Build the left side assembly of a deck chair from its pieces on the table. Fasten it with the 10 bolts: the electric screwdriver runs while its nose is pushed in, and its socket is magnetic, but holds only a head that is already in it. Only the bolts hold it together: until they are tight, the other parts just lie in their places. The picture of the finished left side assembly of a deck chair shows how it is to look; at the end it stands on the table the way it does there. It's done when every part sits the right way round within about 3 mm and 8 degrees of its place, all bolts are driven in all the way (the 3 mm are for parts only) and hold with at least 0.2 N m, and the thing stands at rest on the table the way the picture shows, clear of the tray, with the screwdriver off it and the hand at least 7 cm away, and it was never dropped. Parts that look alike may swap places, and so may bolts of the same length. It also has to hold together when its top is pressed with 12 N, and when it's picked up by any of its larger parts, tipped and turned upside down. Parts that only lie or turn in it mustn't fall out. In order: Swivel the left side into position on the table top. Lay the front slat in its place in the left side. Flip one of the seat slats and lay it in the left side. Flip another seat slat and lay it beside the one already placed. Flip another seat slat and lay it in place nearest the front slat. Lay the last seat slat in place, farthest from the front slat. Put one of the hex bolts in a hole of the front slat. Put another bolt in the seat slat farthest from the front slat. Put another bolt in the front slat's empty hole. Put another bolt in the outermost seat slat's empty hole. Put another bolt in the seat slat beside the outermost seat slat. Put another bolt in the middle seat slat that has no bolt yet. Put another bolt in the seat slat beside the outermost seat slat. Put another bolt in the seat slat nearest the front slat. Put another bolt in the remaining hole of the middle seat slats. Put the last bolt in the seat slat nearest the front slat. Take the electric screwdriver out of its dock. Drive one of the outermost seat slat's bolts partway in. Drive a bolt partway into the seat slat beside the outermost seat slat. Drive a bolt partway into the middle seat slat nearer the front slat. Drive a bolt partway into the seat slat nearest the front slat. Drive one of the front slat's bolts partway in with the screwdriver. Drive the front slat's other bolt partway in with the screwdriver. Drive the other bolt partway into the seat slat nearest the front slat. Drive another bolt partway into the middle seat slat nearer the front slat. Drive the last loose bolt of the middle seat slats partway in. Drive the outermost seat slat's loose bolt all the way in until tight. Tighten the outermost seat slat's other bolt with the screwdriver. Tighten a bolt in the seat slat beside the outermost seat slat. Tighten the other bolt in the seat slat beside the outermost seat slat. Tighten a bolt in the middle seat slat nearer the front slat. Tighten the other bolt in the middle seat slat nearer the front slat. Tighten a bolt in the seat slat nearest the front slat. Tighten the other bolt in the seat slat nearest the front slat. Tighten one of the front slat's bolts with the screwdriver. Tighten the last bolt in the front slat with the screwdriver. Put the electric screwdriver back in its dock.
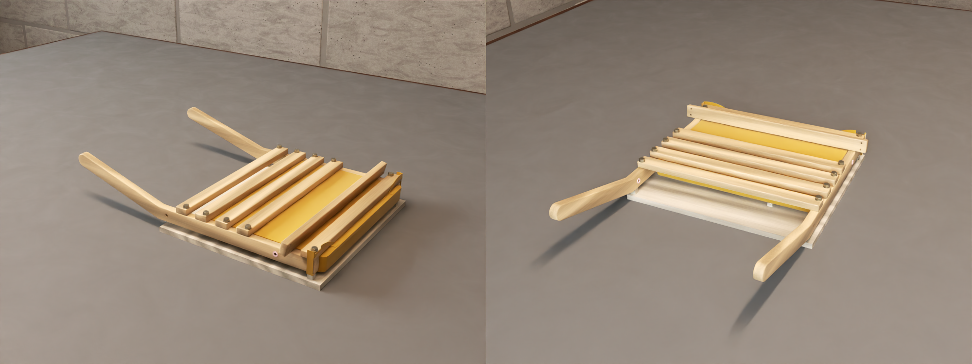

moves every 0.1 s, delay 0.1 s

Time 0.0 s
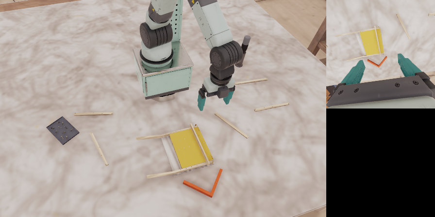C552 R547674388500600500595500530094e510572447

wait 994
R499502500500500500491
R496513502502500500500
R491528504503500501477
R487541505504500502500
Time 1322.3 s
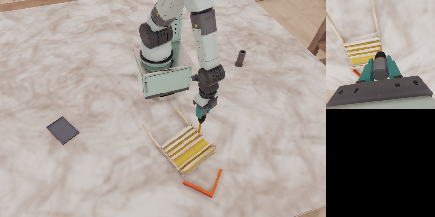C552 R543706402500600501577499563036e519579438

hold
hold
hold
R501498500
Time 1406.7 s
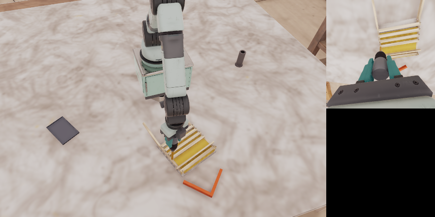C552 R510706367499600501578500562036e502587420

R499499499
R498501499
R497506499
R498507499
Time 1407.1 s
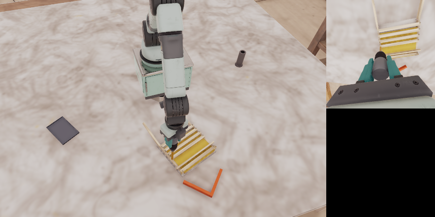C552 R510706366500600501578499562036e502587420

R501501501
R502498502
R501499502
hold
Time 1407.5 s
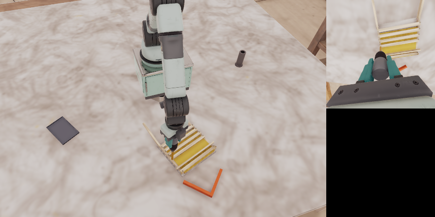C552 R510706367499600501578500562036e502587420

hold
hold
hold
hold
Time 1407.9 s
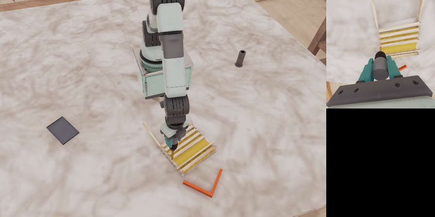C552 R510706367499600500578500562036e502587420

hold
hold
R500499500
R499500499
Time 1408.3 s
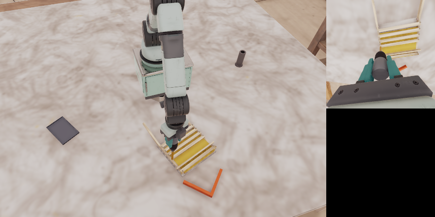C552 R510706367499600500578500562036e502587420

R498504498
R497507498
R499502500
R501496502
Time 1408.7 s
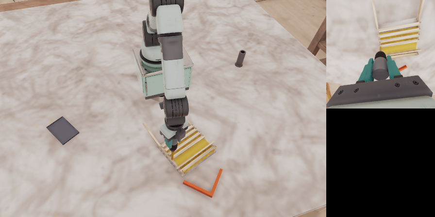C552 R510707366500600502578499562036e501587419

R501497502
hold
hold
hold
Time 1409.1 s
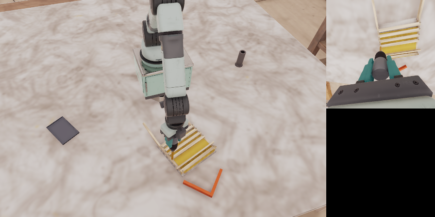C552 R510706367500600501578500562036e502587420

hold
hold
hold
hold
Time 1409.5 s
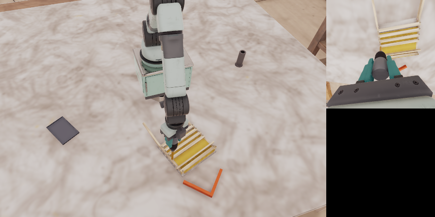C552 R510706367500600501578500562036e502587420

hold
R499499500
R498503499
R497507498
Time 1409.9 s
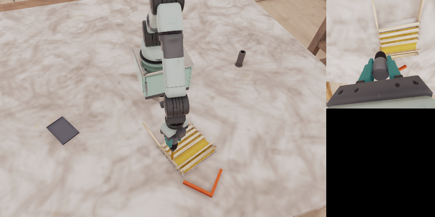C552 R510706367500600501578500562036e502587420

R498504499
R500497501
R501497502
hold
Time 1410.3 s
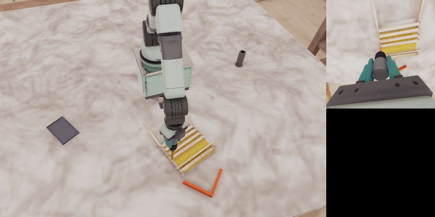C552 R510706366500600501578499563036e501587420

hold
hold
hold
hold
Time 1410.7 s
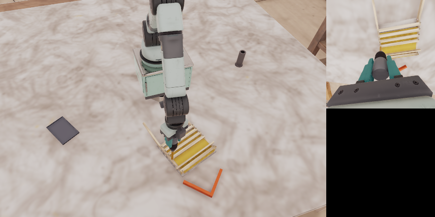C552 R510706367500600501578500562036e502587420

hold
hold
hold
R499499499
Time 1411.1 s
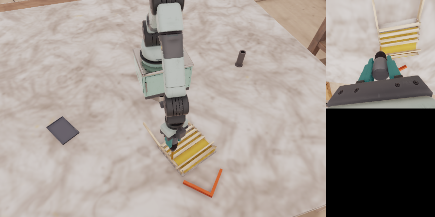C552 R510706367500600501578500562036e502587420

R498502499
R497506498
R498505499
R501498501
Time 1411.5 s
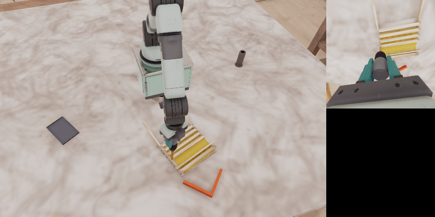C552 R510707366500600502578499562036e501587419

R502496501
hold
hold
hold
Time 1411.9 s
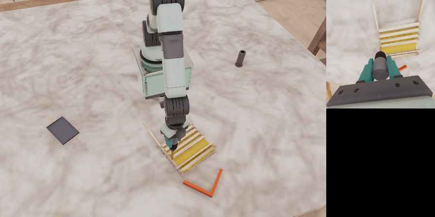C552 R510706367499600501578500562036e502587420

hold
hold
hold
hold
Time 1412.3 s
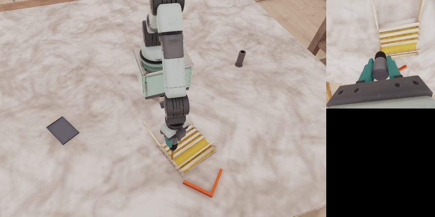C552 R510706367499600501578500562036e502587420

hold
hold
R499499499
R498504498
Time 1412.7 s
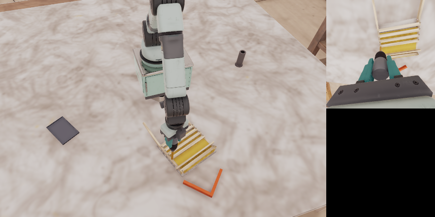C552 R510706367499600501578500562036e502587420

R497506498
R500501500
R501496501
R501497501
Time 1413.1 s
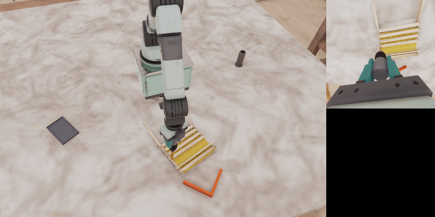C552 R510706366500600502578499563036e502587420

hold
hold
hold
hold
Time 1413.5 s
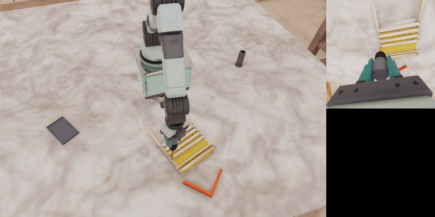C552 R510706367499600501578500562036e502587420

hold
hold
hold
hold
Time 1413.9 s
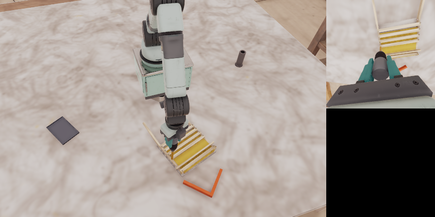C552 R510706367499600501578500562036e502587420

R499499499
R498502499
R497506498
hold
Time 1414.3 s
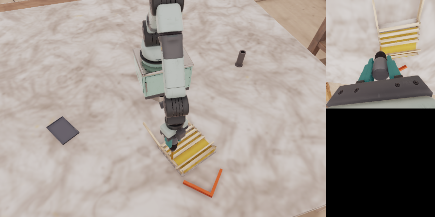C552 R510706366500600502578499562036e502587419

R501499500
R502496501
hold
hold
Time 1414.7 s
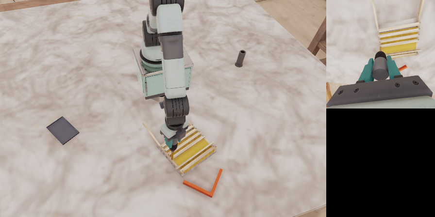C552 R510706366499600501578500562036e502587420

hold
hold
hold
hold
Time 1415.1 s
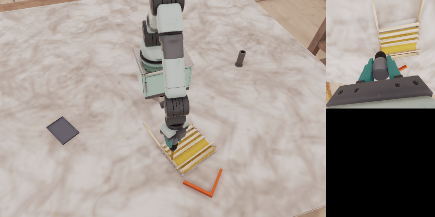C552 R510706366499600501578500562036e502587420

hold
hold
R500499499
R499501498
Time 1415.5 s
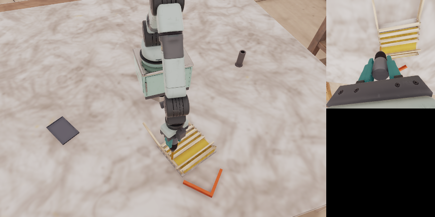C552 R510706366499600501578500562036e502587420

R497505498
R497506498
R499500501
R501496502
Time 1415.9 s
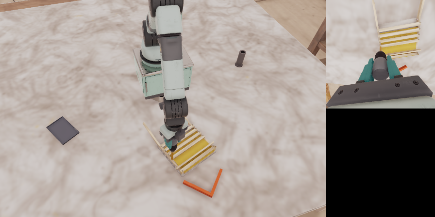C552 R510707366501600502578498562036e501587419

hold
hold
hold
hold
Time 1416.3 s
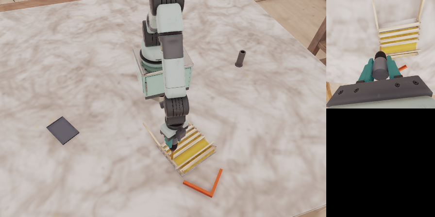C552 R510706366500600501578500562036e502587420

hold
hold
R500499500
hold
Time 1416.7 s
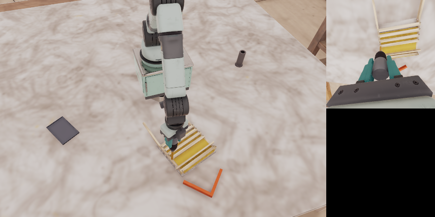C552 R510706366500600501578500562036e502587420

hold
R499499499
R497503498
R497506498
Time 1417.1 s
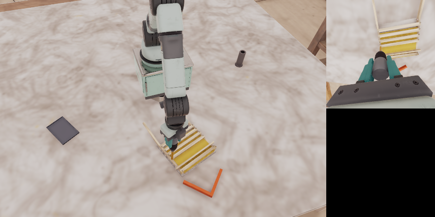C552 R510706366500600501578499563036e502587420

R499503500
R501497501
R501497501
hold
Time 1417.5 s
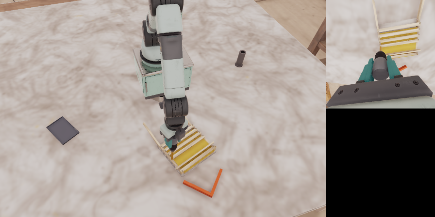C552 R510706366500600501578499563036e501587419

R500498500
hold
hold
hold
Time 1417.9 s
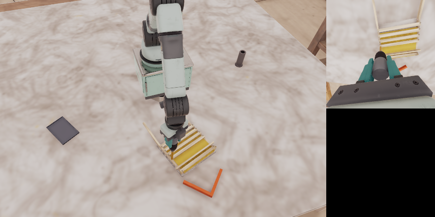C552 R510706366500600501578500563036e502587420

hold
hold
hold
hold
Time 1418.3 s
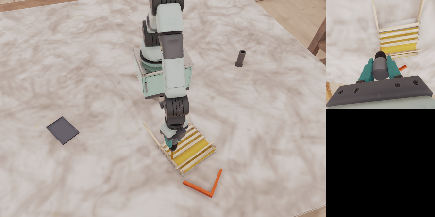C552 R510706366500600501578500562036e502587420

R499501499
R497506498
hold
R500499501
